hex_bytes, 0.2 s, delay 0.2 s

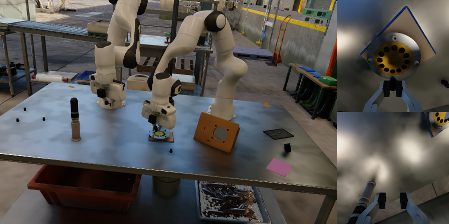R -243 510 1205, 8 100 1, 82 -6 -57, 24. L -5 639 1232, -3 100 1, 77 3 -63, 10. Camera 1460, 3 40 91, 100 -9 0

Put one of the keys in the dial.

800800800800800800B2D800800800800800800FED
